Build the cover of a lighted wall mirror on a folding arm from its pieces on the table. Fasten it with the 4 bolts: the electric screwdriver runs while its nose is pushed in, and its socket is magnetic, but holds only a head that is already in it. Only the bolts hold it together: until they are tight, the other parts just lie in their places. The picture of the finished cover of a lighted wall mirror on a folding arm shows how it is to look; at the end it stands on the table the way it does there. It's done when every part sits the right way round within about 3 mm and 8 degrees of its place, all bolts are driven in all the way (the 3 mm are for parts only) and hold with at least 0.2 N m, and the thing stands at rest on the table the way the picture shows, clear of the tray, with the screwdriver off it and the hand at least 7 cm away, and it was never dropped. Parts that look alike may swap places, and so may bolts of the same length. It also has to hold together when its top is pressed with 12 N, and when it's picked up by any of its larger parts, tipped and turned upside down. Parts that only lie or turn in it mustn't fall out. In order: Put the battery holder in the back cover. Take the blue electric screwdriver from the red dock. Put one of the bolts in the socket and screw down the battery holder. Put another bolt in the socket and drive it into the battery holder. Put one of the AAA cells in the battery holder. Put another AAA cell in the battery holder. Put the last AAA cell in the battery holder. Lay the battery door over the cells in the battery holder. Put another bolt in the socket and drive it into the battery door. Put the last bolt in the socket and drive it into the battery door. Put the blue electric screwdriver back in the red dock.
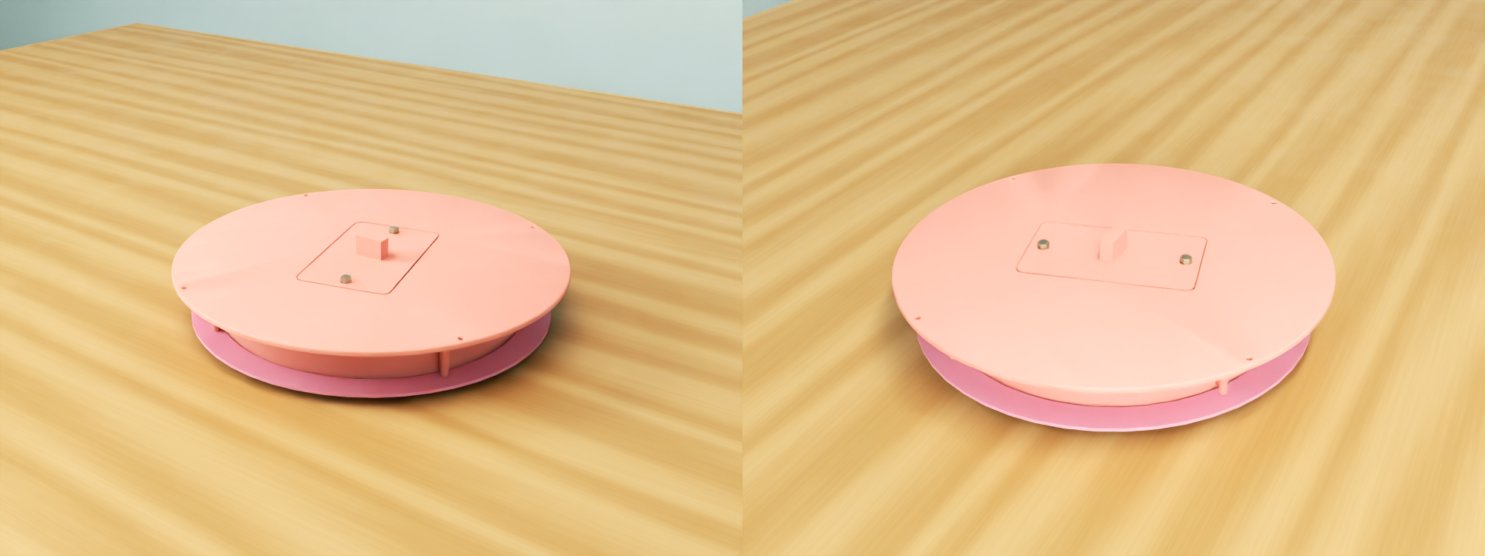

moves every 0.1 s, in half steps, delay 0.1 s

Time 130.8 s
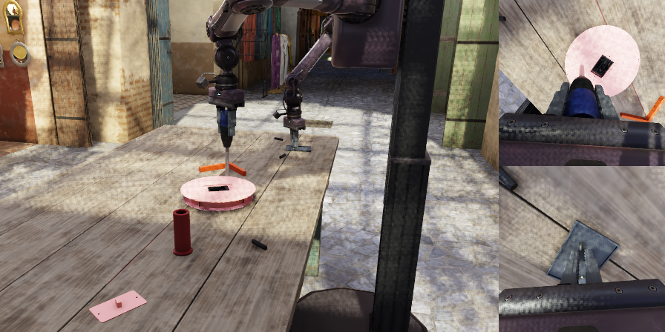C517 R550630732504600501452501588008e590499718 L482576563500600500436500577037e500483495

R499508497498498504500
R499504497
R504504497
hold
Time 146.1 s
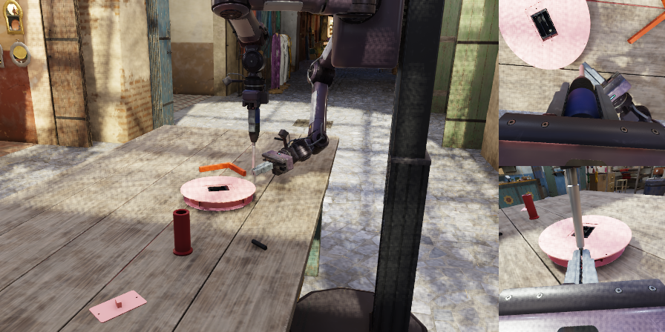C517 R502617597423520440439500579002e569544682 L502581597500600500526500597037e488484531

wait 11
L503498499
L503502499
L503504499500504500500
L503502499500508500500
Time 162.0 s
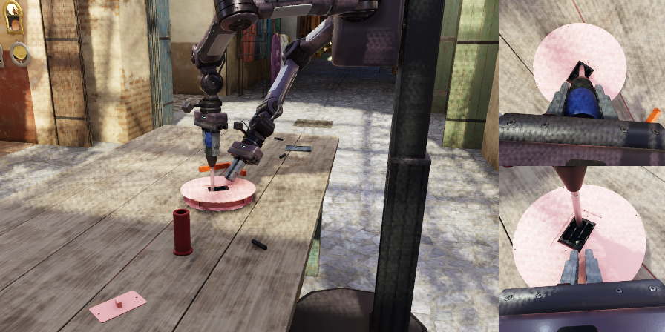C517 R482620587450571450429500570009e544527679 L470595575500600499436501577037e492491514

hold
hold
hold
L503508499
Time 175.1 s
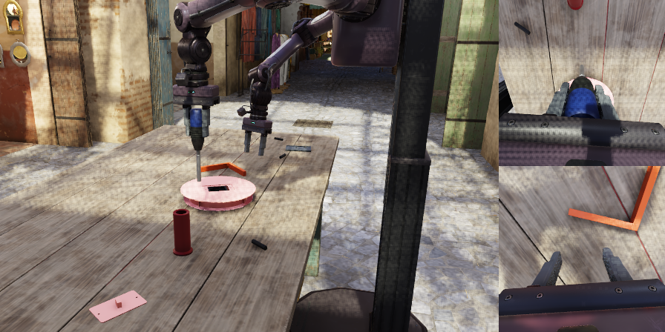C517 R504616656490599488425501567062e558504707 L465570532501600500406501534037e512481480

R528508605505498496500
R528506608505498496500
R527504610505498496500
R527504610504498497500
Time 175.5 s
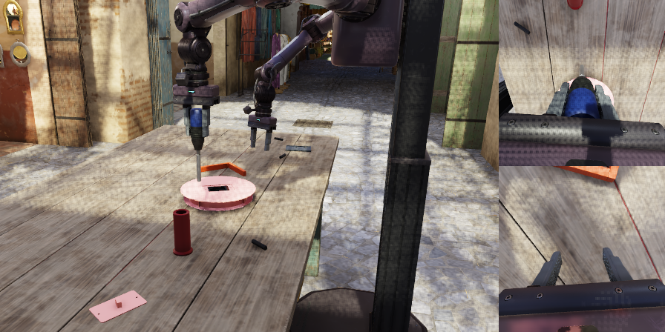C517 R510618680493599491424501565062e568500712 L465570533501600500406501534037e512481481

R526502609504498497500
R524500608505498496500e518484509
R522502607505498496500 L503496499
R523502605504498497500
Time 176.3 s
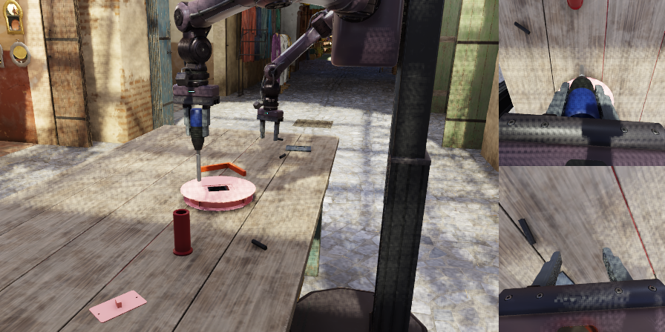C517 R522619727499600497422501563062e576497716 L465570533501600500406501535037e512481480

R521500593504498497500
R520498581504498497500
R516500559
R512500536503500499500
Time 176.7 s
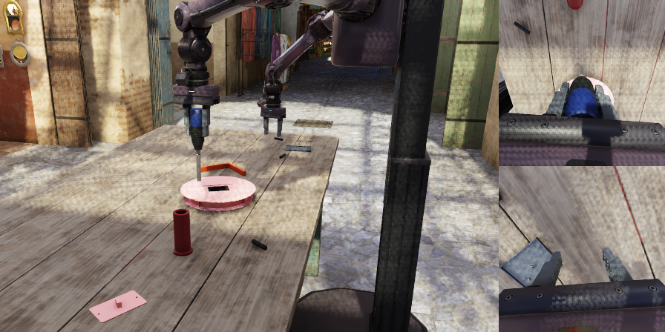C517 R526620745501600498422502562062e573499715 L465570533501600499406501535037e512481480

R507500517
R503498504
hold
hold
hold
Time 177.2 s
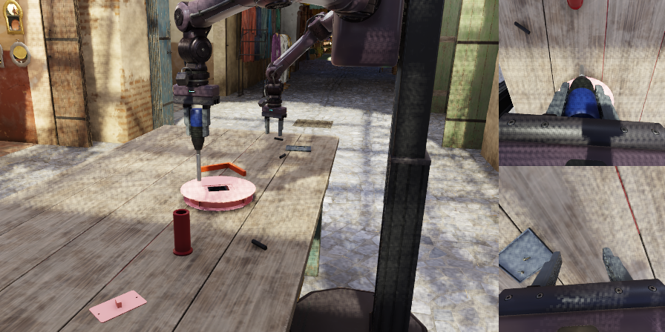C517 R527620747501600499422501562062e573499714 L465570533501600500406501534037e512481480

B500497500
B500486500
B500472501
B500460501
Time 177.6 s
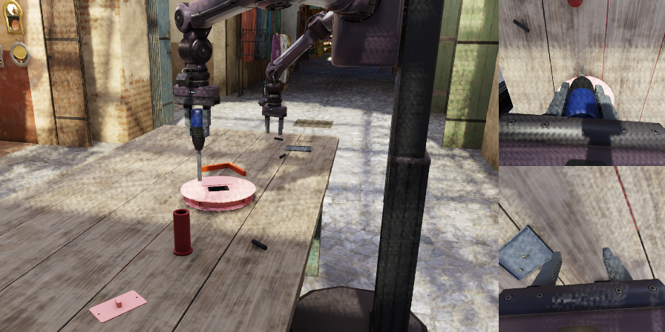C517 R527619752501600500422501562062e574499720 L466571536501600500406501534037e514481486

B500454500
B500454499
B500461500
B500473500
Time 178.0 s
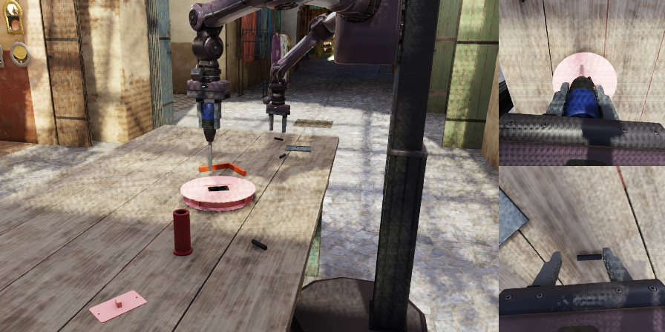C517 R533621773501600499422501562062e579499739 L472570559500600499406501535037e519481505

B500488501
hold
hold
hold
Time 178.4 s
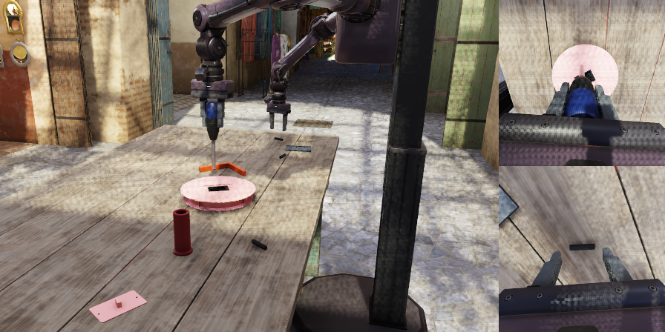C517 R533619774501600500421501562062e580499742 L472571558501600500406501534037e521481507

hold
hold
hold
hold
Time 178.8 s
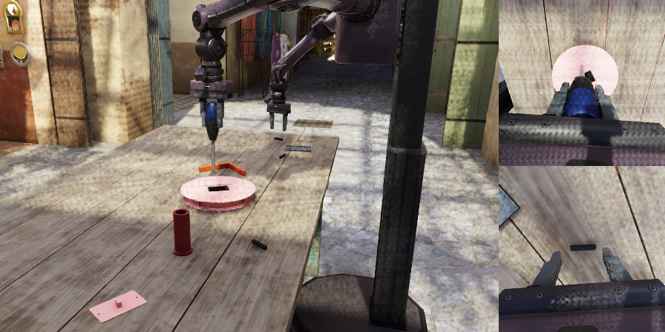C517 R534620775501600499422501562062e580499742 L473570560501600499406501534037e520481508

hold
hold
hold
hold
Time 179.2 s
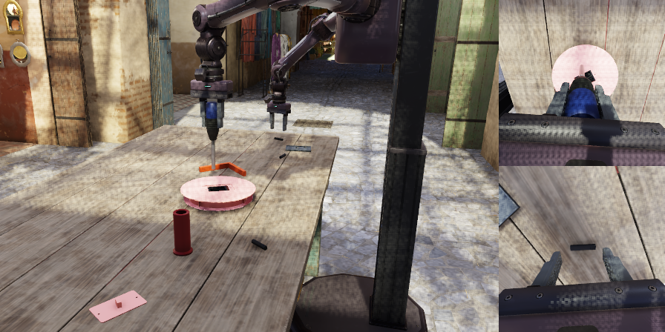C517 R533620774501600499422501562062e580499742 L473570560501600500406501534037e520481508

hold
hold
hold
hold
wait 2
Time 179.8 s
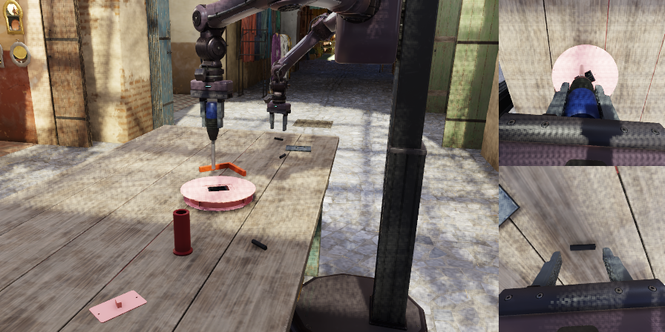C517 R533620775501600499422501562062e580499742 L473570560501600499406501534037e520481508

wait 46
R503500499500500500460
R503506499500500500460
R504514500500502500460
R505522503
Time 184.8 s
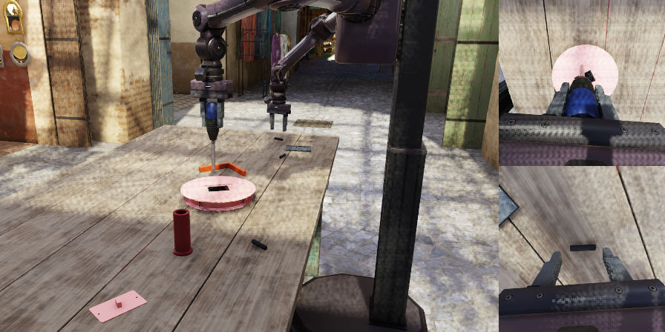C517 R534622775501600499422501562053e579501741 L473570560501600500406501534037e520481508

R505526503502504501461
R502524501
R503524499
R503522499500502500500
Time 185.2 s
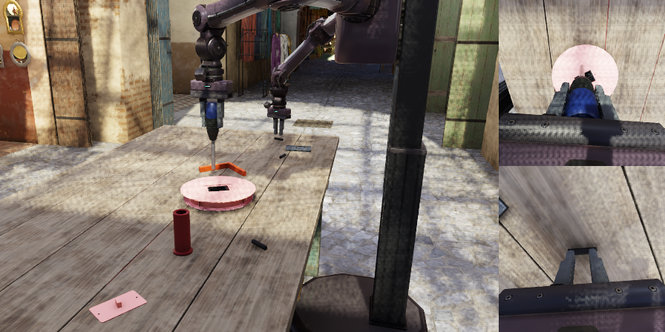C517 R534628775501600500423501564014e576505739 L473570560501600499406501534037e520481508

R503518499
R504512500
R506506506
R510504510
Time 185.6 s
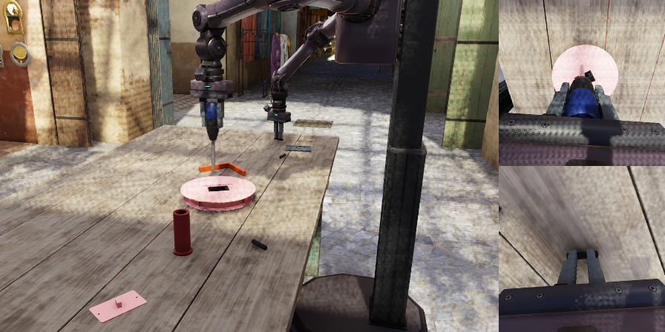C517 R534630776501600500424501565014e575508737 L473570559501600500406501534037e520481508

R512504511
R512504511
R509498509
R505490503
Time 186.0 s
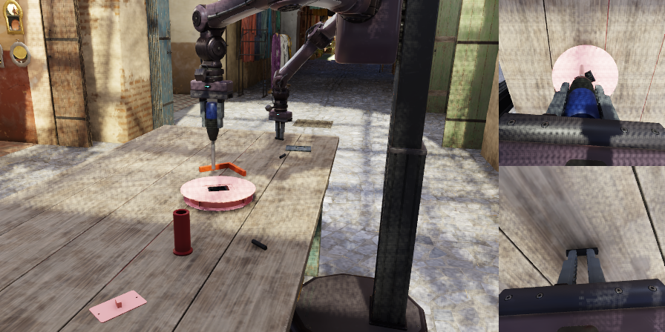C517 R536630778501600499424501565014e575508737 L473570560501600500406501534037e520481508

R503482499500500500540
R502476496500500500540
R498476495500500500540
R500480496500500500540
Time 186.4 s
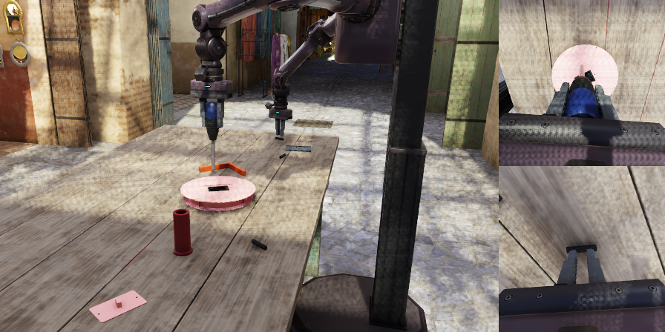C517 R536626778501600499424501564028e577505739 L473570560501600499406501534037e520481507

R499486497500500500534
hold
hold
hold
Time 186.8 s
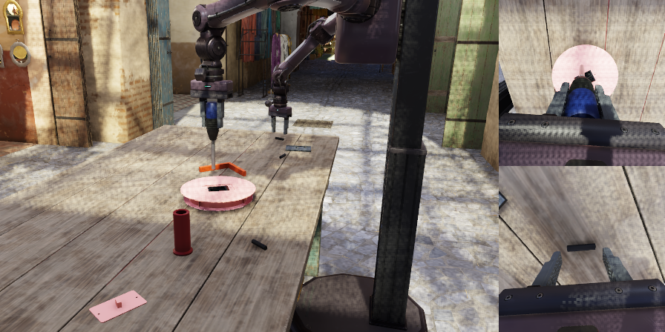C517 R535625778501600499424501564062e577504740 L472570560501600499406501534037e520481508

hold
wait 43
R504498497503500499500
R502502496508500493500
R500506496516500488500
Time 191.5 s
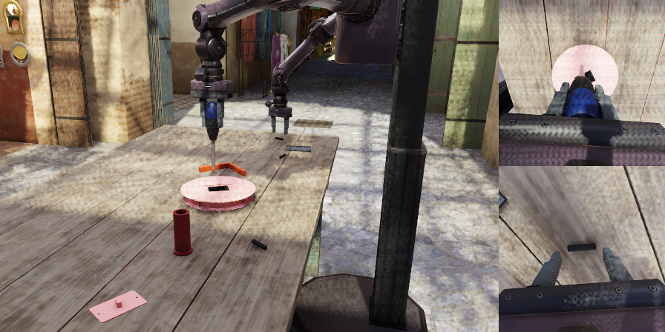C517 R536625778503600502424501565062e577504739 L473570560501600499406501534037e520481508

R498510495526500482500
R500512496531500476500
R500512496528500477500
R502512496523500483500
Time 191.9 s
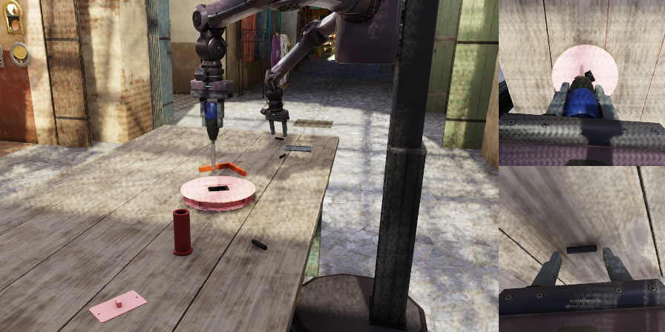C517 R535628777519596521424501565062e567507734 L472570560501600499406501534037e520481508

R503512499515500490500
R504510500
R506506501
R504504500
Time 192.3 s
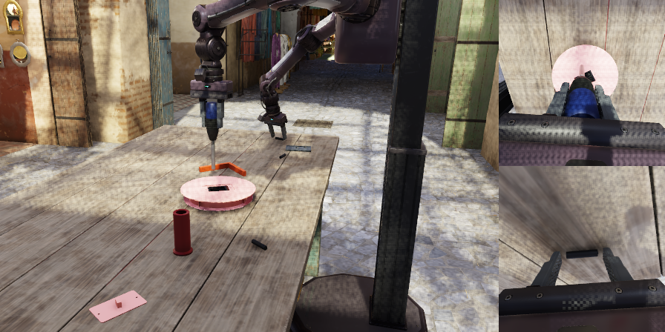C517 R535631777524593527424500565062e564511730 L473570560501600500406501534037e520481507

hold
hold
hold
hold
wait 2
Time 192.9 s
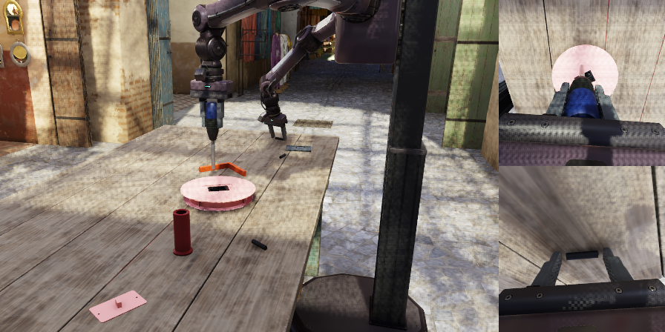C517 R535631777524593527424500565062e563512730 L473570560501600500406501534037e520481507

hold
R503498499500500500480
hold
hold
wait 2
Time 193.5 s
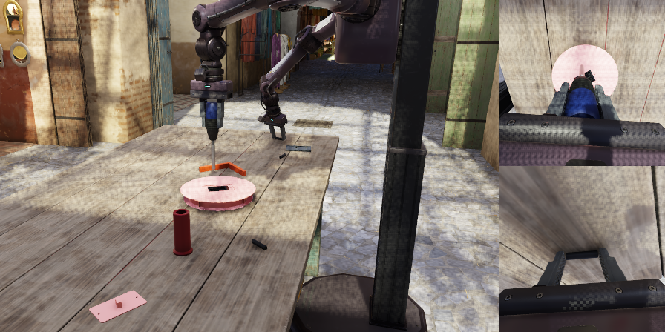C517 R535631777524593527424501565047e563512730 L473570560501600500406501534037e520481507

hold
hold
R503492499500500500494
R505488498
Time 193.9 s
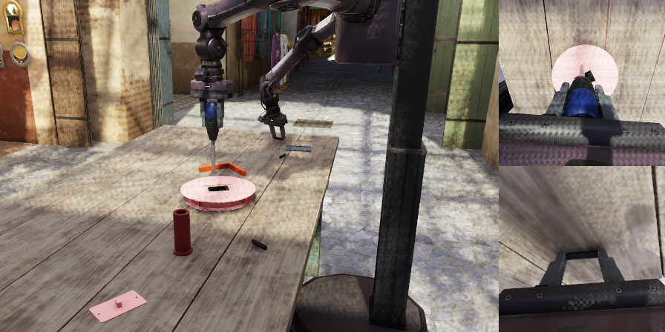C517 R535631777524593527424501565048e563511730 L472570560501600500406501534037e520481507

R505482498
R505480498
R503486499
hold
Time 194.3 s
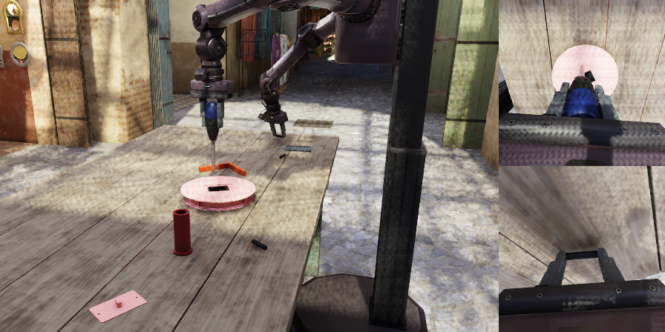C517 R536628777524593527424501565048e565508732 L473570560501600500406501534037e520481507

hold
hold
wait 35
R501496494500502500500 L503496499
R499492486500506500500 L503494499
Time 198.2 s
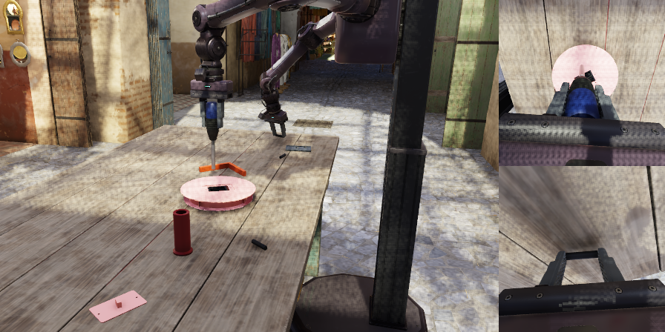C517 R536628777524593527424501565048e565508732 L473570560501600500406501534037e520481507

R493488467499516502500 L503490499
R488486446498524504500 L503488499
R482486423495534504500 L503490499e494490506
R479486407495542504500 L501492498
